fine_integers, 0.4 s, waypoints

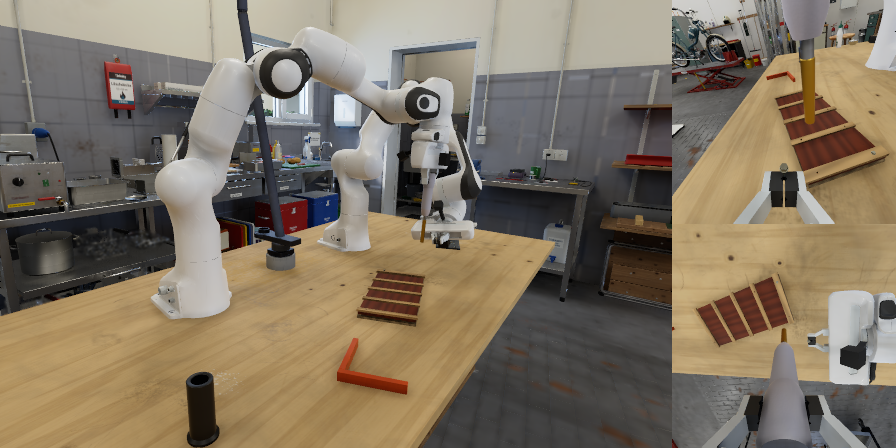R 440 178 324, 0 -8 -100, 0 100 -8, 35. L 463 233 128, 15 -95 -26, -98 -11 -16, 2. Camera 904 -931 464, -57 79 -23, 81 59 2
44010,17808,32391,-57,31384,-1214,3451,46310,23327,12846,14441,-14597,12766,162

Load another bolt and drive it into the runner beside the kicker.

47649,16548,34240,27,31384,40,2452,47381,18209,12480,14465,-12233,12613,57
